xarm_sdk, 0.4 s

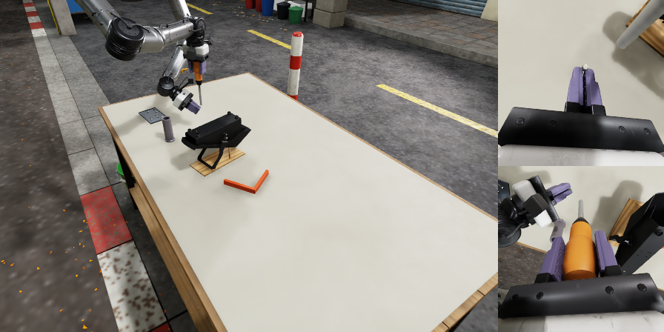R 359 48 304, 0 0 -100, 99 14 0, 37. L 316 66 99, 79 21 -58, 26 -97 0, 2. Base. Camera 1166 -1004 788, -37 70 -61, 88 47 0
right.set_servo_cartesian([359.2, 47.7, 304.0, -179.8, -0.1, 98.2])
right.set_gripper_position(335)
left.set_servo_cartesian([316.0, 65.6, 98.9, -179.9, -54.5, 14.9])
left.set_gripper_position(15)
base.move(0.0, 0.0, 0.0)

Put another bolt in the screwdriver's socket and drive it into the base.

right.set_servo_cartesian([360.2, 48.4, 306.4, -179.8, 0.0, 112.7])
right.set_gripper_position(0)
left.set_servo_cartesian([337.3, 47.5, 98.5, -180.1, -49.4, 15.0])
left.set_gripper_position(3)
